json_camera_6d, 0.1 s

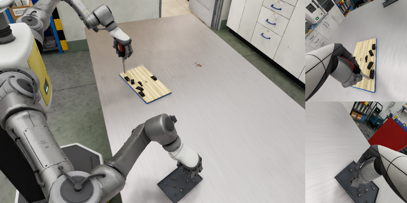R 132 256 843, 2 71 70, 86 34 -38, 0, tips 18 39 122, 19 63 124, 7 47 80, -11 43 71. L -164 -251 1229, -4 73 68, -92 -29 25, 19, tips 16 -32 133, 20 -68 135, 5 -66 133, -11 -46 60. Base. Camera 794, 0 -74 -67
{"right": {"position": [0.132, 0.256, 0.843], "rotation": [0.507, -0.614, 0.605, 0.862, 0.341, -0.376], "gripper": 0.000, "thumb": [0.018, 0.039, 0.122], "index": [0.019, 0.063, 0.124], "middle": [0.007, 0.047, 0.080], "ring": [-0.011, 0.043, 0.071]}, "left": {"position": [-0.164, -0.251, 1.229], "rotation": [-0.378, 0.620, -0.687, -0.925, -0.287, 0.251], "gripper": 0.019, "thumb": [0.016, -0.032, 0.133], "index": [0.020, -0.068, 0.135], "middle": [0.005, -0.066, 0.133], "ring": [-0.011, -0.046, 0.060]}, "base": [0.000, 0.000, 0.000]}

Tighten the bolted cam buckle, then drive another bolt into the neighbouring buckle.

{"right": {"position": [0.131, 0.270, 0.840], "rotation": [0.645, -0.539, 0.542, 0.764, 0.437, -0.475], "gripper": 0.000, "thumb": [0.018, 0.039, 0.122], "index": [0.019, 0.062, 0.124], "middle": [0.007, 0.047, 0.079], "ring": [-0.011, 0.044, 0.071]}, "left": {"position": [-0.164, -0.251, 1.228], "rotation": [-0.379, 0.620, -0.687, -0.925, -0.287, 0.251], "gripper": 0.005, "thumb": [0.012, -0.075, 0.112], "index": [0.022, -0.041, 0.124], "middle": [0.005, -0.050, 0.125], "ring": [-0.011, -0.046, 0.061]}, "base": [0.000, 0.000, 0.000]}
